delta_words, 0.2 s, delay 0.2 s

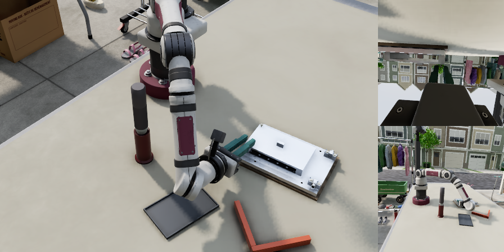R 154 766 751, 61 24 76, -78 -3 63, 12. Camera 821, 1 69 72, 100 -1 0

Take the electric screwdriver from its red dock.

R right 1 up 57 tipaway 0 open 40
